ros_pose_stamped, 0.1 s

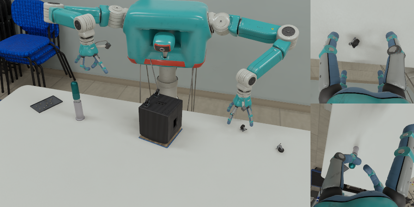R 403 -294 1060, 1 0 -100, 91 -42 1, 11, tips 0 -12 111, 97 0 108, 0 13 111, -96 0 108. L 324 405 821, 0 0 -100, 71 -71 0, 126, tips 0 73 123, 72 0 123, 0 -73 123, -73 0 123. Base. Camera 1586 237 1693, -82 -16 -55, -19 98 -1
right_pose: {position: {x: 0.4032, y: -0.2938, z: 1.0599}, orientation: {x: 0.842, y: 0.540, z: 0.004, w: 0.001}}
right_gripper: {position: 0.0110}
right_thumb: {thumb_x: 0.0000, thumb_y: -0.0118, thumb_z: 0.1109}
right_index: {index_x: 0.0967, index_y: 0.0000, index_z: 0.1081}
right_middle: {middle_x: 0.0000, middle_y: 0.0126, middle_z: 0.1112}
right_ring: {ring_x: -0.0964, ring_y: 0.0000, ring_z: 0.1083}
left_pose: {position: {x: 0.3245, y: 0.4054, z: 0.8210}, orientation: {x: -0.924, y: -0.383, z: -0.001, w: 0.001}}
left_gripper: {position: 0.1261}
left_thumb: {thumb_x: 0.0000, thumb_y: 0.0728, thumb_z: 0.1232}
left_index: {index_x: 0.0723, index_y: 0.0000, index_z: 0.1233}
left_middle: {middle_x: 0.0000, middle_y: -0.0730, middle_z: 0.1233}
left_ring: {ring_x: -0.0729, ring_y: 0.0000, ring_z: 0.1229}
base: {forward: 0.0000, left: 0.0000, turn_left: 0.000}

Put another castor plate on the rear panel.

right_pose: {position: {x: 0.4034, y: -0.2938, z: 1.0598}, orientation: {x: 0.842, y: 0.540, z: 0.004, w: 0.001}}
right_gripper: {position: 0.0112}
right_thumb: {thumb_x: 0.0000, thumb_y: -0.0120, thumb_z: 0.1110}
right_index: {index_x: 0.0965, index_y: 0.0000, index_z: 0.1079}
right_middle: {middle_x: 0.0000, middle_y: 0.0127, middle_z: 0.1109}
right_ring: {ring_x: -0.0966, ring_y: 0.0000, ring_z: 0.1088}
left_pose: {position: {x: 0.3254, y: 0.4060, z: 0.8213}, orientation: {x: -0.913, y: -0.408, z: -0.001, w: 0.002}}
left_gripper: {position: 0.1124}
left_thumb: {thumb_x: 0.0000, thumb_y: 0.0616, thumb_z: 0.1232}
left_index: {index_x: 0.0611, index_y: 0.0000, index_z: 0.1234}
left_middle: {middle_x: 0.0000, middle_y: -0.0617, middle_z: 0.1233}
left_ring: {ring_x: -0.0612, ring_y: 0.0000, ring_z: 0.1229}
base: {forward: 0.0001, left: 0.0000, turn_left: 0.000}
